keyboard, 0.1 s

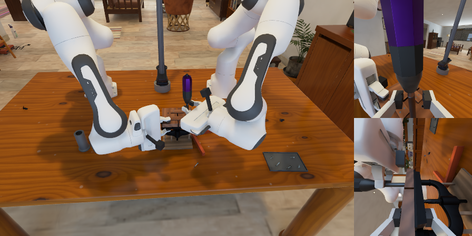R -32 537 622, 91 0 41, 0 100 0, 34. L 51 462 644, -76 -2 65, 65 -4 76, 30. Camera 669, 1 63 78, 100 -1 0

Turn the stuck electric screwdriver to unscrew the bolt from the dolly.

R> x34 L> f1 e5 j1
